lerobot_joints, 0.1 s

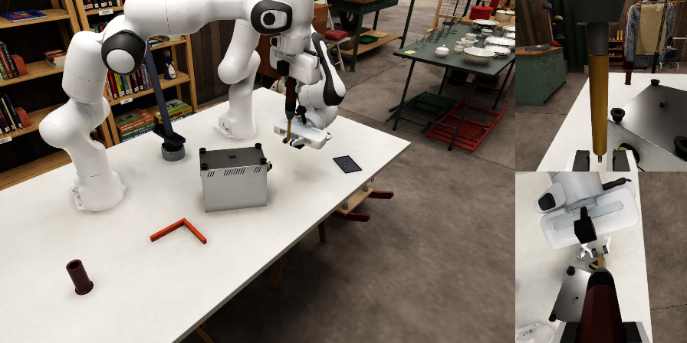R joints 29 28 25 66 -12 88 -26, 533 142 436, 0 0 -100, 98 -21 0, 34. L joints -16 15 18 138 92 80 28, 530 149 230, 8 -99 -6, -100 -8 0, 18. Camera 1175 -676 847, -57 58 -58, 72 70 0
{"right_j1.pos": 29.2, "right_j2.pos": 28.1, "right_j3.pos": 25.4, "right_j4.pos": 66.5, "right_j5.pos": -11.7, "right_j6.pos": 87.7, "right_j7.pos": -25.5, "right_grip.pos": 42, "left_j1.pos": -16.3, "left_j2.pos": 15.2, "left_j3.pos": 18.5, "left_j4.pos": 137.6, "left_j5.pos": 92.0, "left_j6.pos": 79.6, "left_j7.pos": 27.7, "left_grip.pos": 23}

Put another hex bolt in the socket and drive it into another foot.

{"right_j1.pos": 28.9, "right_j2.pos": 27.8, "right_j3.pos": 25.5, "right_j4.pos": 67.0, "right_j5.pos": -11.4, "right_j6.pos": 87.3, "right_j7.pos": -25.5, "right_grip.pos": 30, "left_j1.pos": -17.0, "left_j2.pos": 14.9, "left_j3.pos": 17.9, "left_j4.pos": 137.8, "left_j5.pos": 91.0, "left_j6.pos": 80.3, "left_j7.pos": 27.9, "left_grip.pos": 23}
